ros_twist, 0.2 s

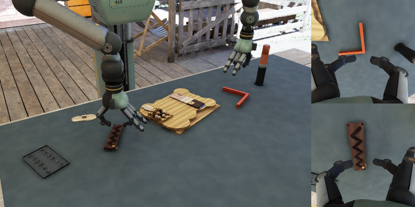R 527 -260 56, 4 -2 -100, 57 82 1, 45, tips 0 -32 128, 23 102 130, 0 30 131, -23 96 135. L 494 388 136, 0 -1 -100, -24 97 -1, 30, tips 0 25 129, 23 -103 129, 0 -23 131, -23 -102 129. Base. Camera 1340 -570 644, -75 44 -50, 51 86 0

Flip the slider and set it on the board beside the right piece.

right_twist: {linear: {x: 0.001, y: -0.002, z: -0.021}, angular: {x: 0.00, y: 0.01, z: -0.01}}
right_gripper: {position: 0.045}
right_thumb: {thumb_x: 0.000, thumb_y: 0.000, thumb_z: 0.000}
right_index: {index_x: 0.000, index_y: 0.000, index_z: 0.000}
right_middle: {middle_x: 0.000, middle_y: 0.000, middle_z: 0.000}
right_ring: {ring_x: 0.000, ring_y: 0.000, ring_z: 0.000}
left_twist: {linear: {x: 0.000, y: 0.000, z: 0.000}, angular: {x: 0.00, y: 0.00, z: 0.00}}
left_gripper: {position: 0.031}
left_thumb: {thumb_x: 0.000, thumb_y: 0.000, thumb_z: 0.000}
left_index: {index_x: 0.000, index_y: 0.000, index_z: 0.000}
left_middle: {middle_x: 0.000, middle_y: 0.000, middle_z: 0.000}
left_ring: {ring_x: 0.000, ring_y: 0.000, ring_z: 0.000}
cmd_vel: {linear: {x: 0.000, y: 0.000}, angular: {z: 0.00}}
